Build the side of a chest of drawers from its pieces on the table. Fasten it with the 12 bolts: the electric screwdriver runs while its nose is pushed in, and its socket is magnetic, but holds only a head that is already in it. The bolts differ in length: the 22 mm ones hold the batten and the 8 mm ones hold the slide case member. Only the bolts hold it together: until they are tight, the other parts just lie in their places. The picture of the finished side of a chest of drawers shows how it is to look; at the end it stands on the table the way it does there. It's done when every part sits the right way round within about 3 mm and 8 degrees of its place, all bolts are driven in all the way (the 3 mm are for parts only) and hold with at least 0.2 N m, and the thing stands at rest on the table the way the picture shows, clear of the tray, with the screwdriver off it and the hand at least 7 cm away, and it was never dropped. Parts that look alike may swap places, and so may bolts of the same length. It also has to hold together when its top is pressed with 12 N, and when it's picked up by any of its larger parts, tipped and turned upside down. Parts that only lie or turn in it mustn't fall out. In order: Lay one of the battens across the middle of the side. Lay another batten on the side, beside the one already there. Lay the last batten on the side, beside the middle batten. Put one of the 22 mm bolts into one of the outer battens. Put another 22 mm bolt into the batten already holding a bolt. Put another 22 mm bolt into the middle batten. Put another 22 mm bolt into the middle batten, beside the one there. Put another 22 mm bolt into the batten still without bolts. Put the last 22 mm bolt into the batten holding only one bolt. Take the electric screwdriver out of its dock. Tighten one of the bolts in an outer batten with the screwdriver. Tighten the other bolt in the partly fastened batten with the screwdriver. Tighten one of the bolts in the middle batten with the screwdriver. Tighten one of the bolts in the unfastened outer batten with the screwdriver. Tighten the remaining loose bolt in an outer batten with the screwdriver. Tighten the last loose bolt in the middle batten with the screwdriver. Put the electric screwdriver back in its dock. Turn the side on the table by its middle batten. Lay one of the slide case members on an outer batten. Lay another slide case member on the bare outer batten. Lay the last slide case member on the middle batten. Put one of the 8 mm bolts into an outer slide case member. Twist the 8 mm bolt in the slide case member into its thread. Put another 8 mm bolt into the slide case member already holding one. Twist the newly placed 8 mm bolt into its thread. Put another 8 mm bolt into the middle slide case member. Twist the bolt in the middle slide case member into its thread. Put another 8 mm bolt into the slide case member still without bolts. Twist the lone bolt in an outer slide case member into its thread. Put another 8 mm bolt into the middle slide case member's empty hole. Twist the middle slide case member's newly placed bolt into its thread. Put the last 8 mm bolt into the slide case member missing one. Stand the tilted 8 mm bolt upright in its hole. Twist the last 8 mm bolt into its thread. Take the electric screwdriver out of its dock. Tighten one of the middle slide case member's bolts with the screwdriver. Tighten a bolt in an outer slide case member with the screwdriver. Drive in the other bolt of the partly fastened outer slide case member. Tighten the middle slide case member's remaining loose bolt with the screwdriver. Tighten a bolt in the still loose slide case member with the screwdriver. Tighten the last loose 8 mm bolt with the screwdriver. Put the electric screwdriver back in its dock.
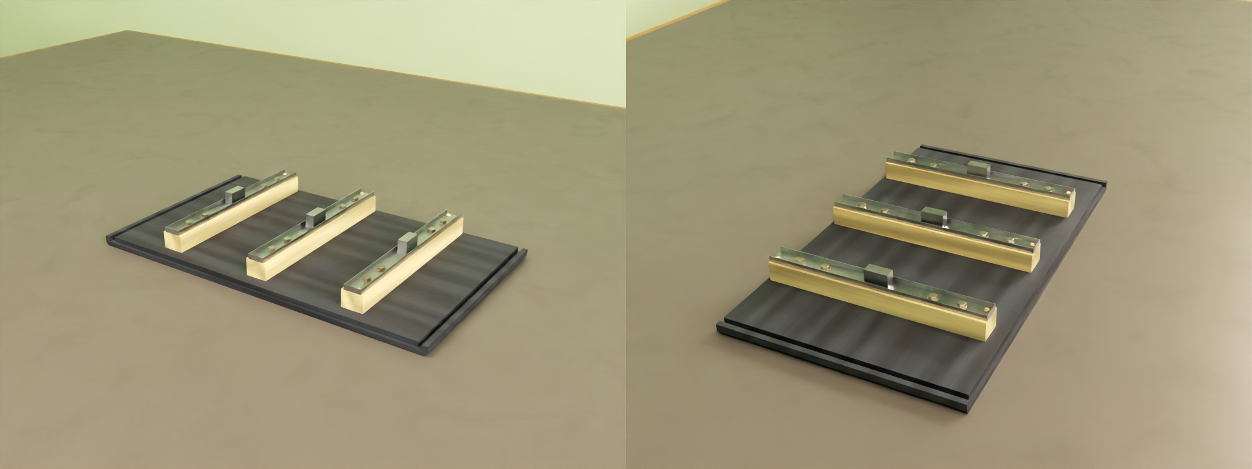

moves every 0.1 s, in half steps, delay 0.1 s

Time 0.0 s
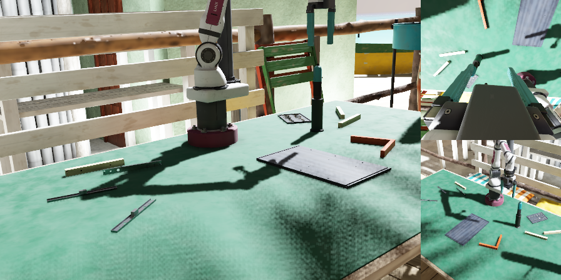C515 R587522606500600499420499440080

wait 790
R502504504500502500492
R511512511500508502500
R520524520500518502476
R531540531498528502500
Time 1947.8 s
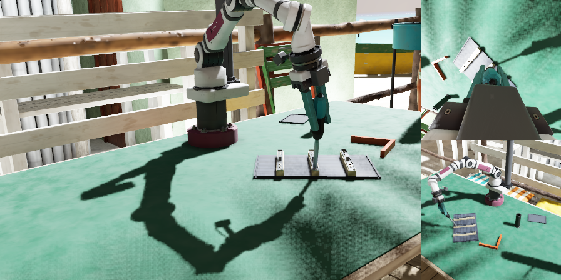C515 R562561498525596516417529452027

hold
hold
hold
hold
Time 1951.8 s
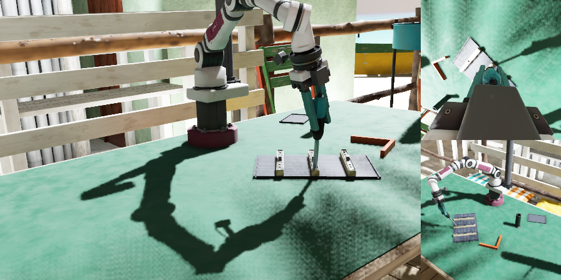C515 R562561498525596516417529452027

hold
hold
hold
hold
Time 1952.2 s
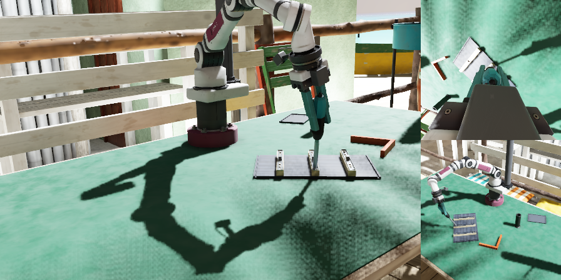C515 R562561498525596516417529452027

hold
hold
hold
hold
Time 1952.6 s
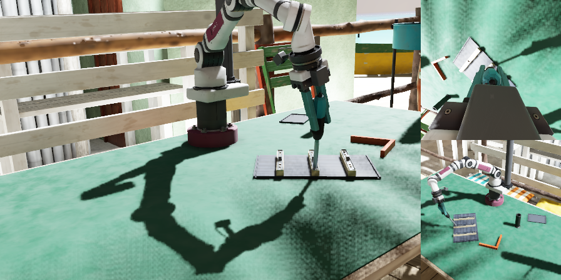C515 R562561498525596516417529452027

hold
hold
hold
hold
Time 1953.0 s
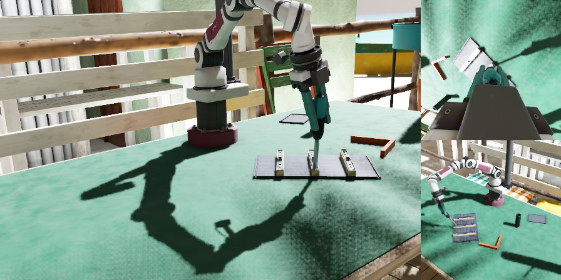C515 R562561498525596516417529452027

hold
hold
hold
hold
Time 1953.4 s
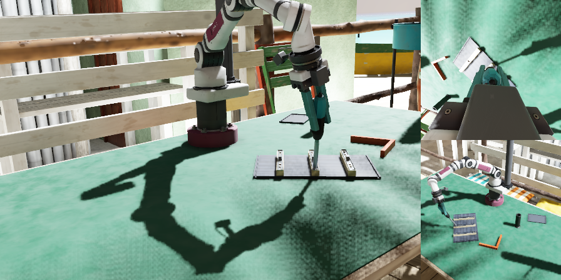C515 R562561498525596516417529452027

hold
hold
hold
hold
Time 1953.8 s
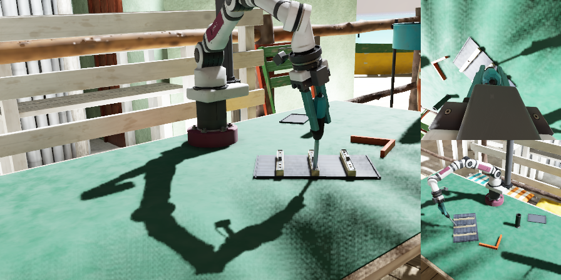C515 R562561498525596516417529452027

hold
hold
hold
hold
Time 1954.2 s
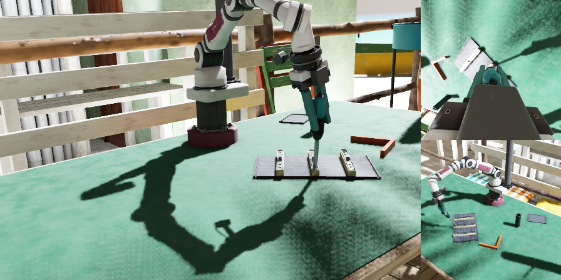C515 R562561498525596516417529452027

hold
hold
hold
hold
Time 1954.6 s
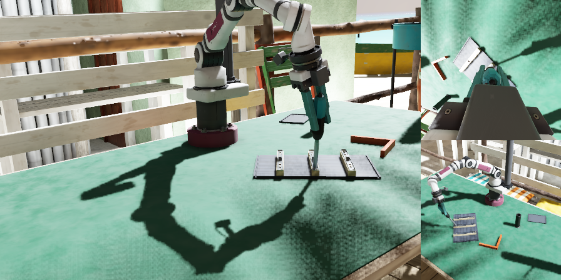C515 R562561498525596516417529452027

hold
hold
hold
hold
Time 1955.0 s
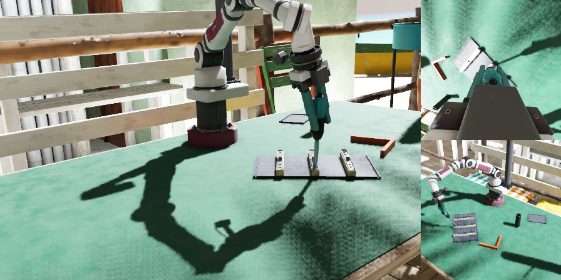C515 R562561498525596516417529452027

hold
hold
hold
hold
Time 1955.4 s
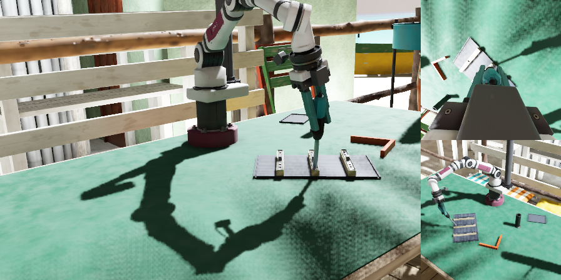C515 R562561498525596516417529452027

hold
hold
hold
hold
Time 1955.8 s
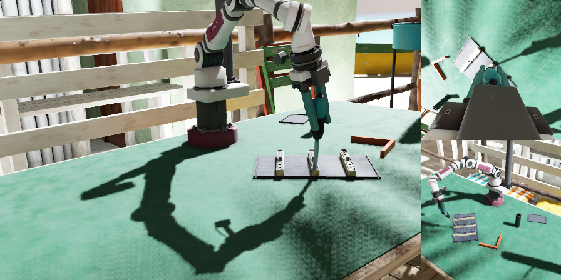C515 R562561498525596516417529452027

hold
hold
hold
hold
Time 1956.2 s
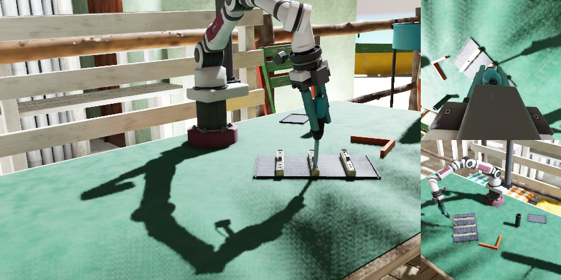C515 R562561498525596516417529452027

hold
hold
hold
hold
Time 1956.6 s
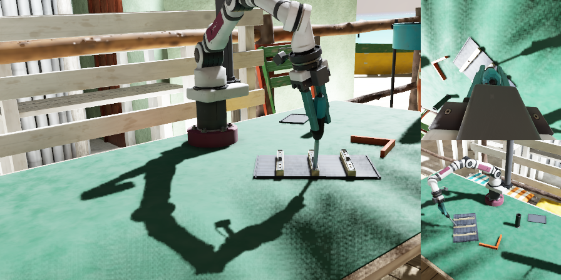C515 R562561498525596516417529452027

hold
hold
hold
hold
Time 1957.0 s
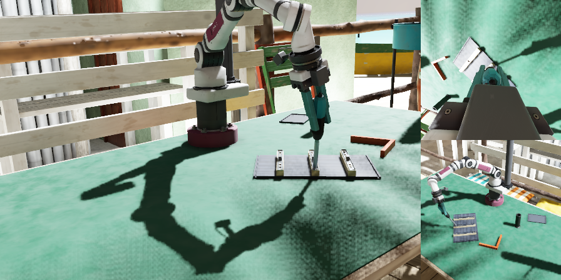C515 R562561498525596516417529452027

hold
hold
hold
hold
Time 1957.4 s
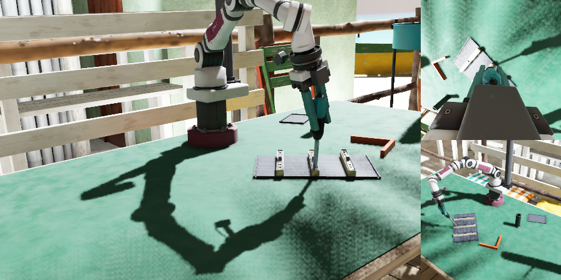C515 R562561498525596516417529452027

hold
hold
hold
hold
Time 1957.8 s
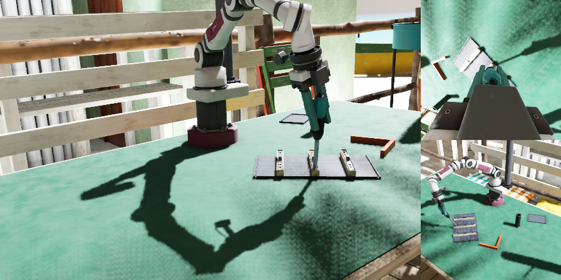C515 R562561498525596516417529452027

hold
hold
hold
hold
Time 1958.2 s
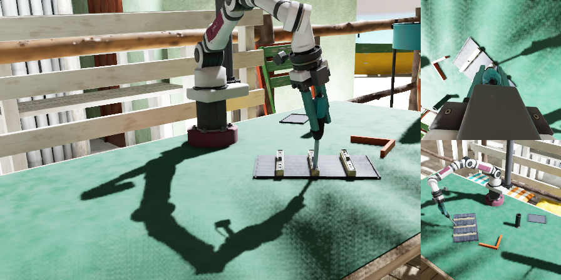C515 R562561498525596516417529452027

hold
hold
hold
hold
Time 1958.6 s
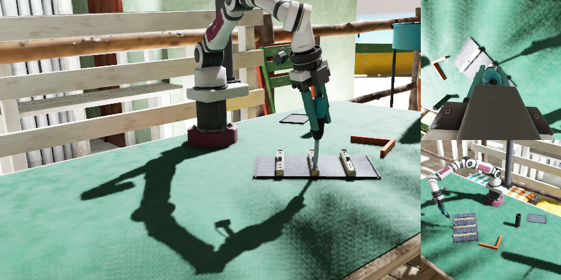C515 R562561498525596516417529452027

hold
R505496491
R511484491490500499500
R520474500486498501500
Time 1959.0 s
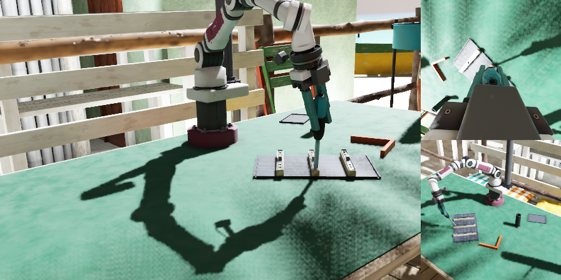C515 R563561497525596513417528451027

R542468514480494502500
R559466528472490505500
R573470540465488508500
R575476546462488504500
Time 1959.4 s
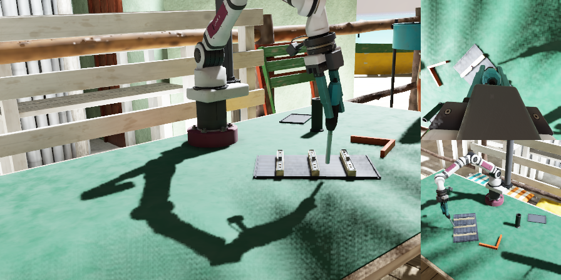C515 R571555500522598500419519444027

R569482543464490500500
R554492534472492497500
R533502523481494496500
R515508512
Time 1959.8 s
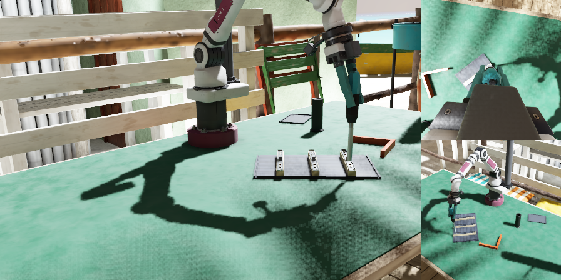C515 R586552509522594474424500435027

hold
R500502500500500500500
hold
hold
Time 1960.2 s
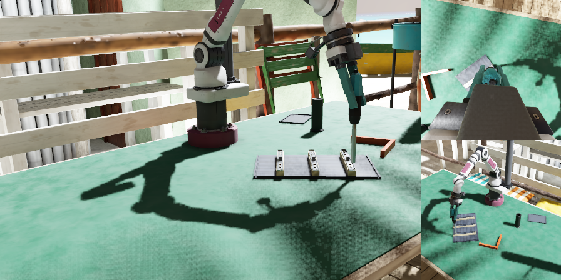C515 R587553510523593473424500435027

R500498500
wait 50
R498502502
R496508502
R496510502
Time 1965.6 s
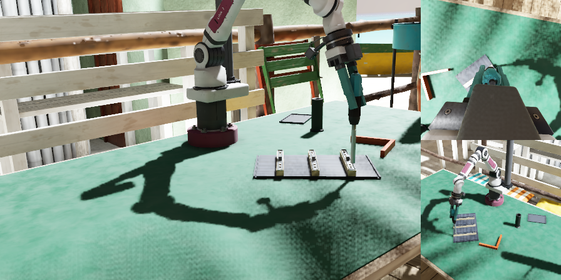C515 R587554510523593473424500435027

R498510502
R498510502
R498508502
R498508500
